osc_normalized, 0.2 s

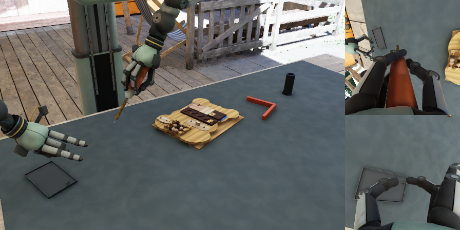R 529 -352 85, -1 59 -81, 77 52 37, 15, tips 0 -17 129, 23 100 132, 0 16 131, -23 103 129. L 475 -76 213, 2 -50 -87, -1 87 -50, 27, tips 0 15 144, 23 0 146, 0 -30 147, -23 -1 146. Base. Camera 1332 -454 644, -74 45 -50, 52 85 0

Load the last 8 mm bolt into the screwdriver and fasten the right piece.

[0.023, 0.001, -0.021, -0.104, -0.275, 0.434, 0.75, 0.000, 0.000, 0.000, 0.000, 0.000, 0.000, 0.000, 0.000, 0.000, 0.000, 0.000, 0.000, -0.063, 0.271, -0.003, 0.076, -0.006, -0.012, 0.81, 0.000, 0.000, 0.000, 0.000, 0.000, 0.000, 0.000, 0.000, 0.000, 0.000, 0.000, 0.000, 0.000, 0.000, 0.000]
